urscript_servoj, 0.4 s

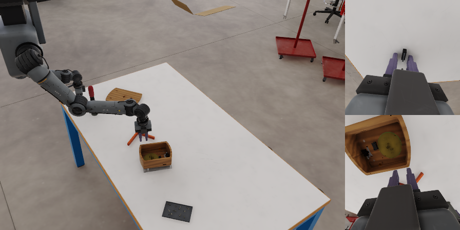R joints 29 9 13 62 31 -93 53, 558 -433 909, 0 0 -100, -99 14 0, 24. L joints -28 -2 -2 104 10 -76 -14, 250 239 773, 0 0 -100, -7 -100 0, 28. Torso joints 569. Base. Camera 235 -1815 2277, 26 72 -64, 95 -32 3
servoj([0.5096, 0.1484, 0.2193, 1.0819, 0.5323, -1.6171, 0.9196]) # right
rq_move(190) # right
servoj([-0.4903, -0.0349, -0.0274, 1.8217, 0.1806, -1.3293, -0.2381]) # left
rq_move(178) # left
set_torso([0.569])
set_base([0.000, 0.000, 0.0000])

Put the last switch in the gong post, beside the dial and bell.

rq_move(222) # left
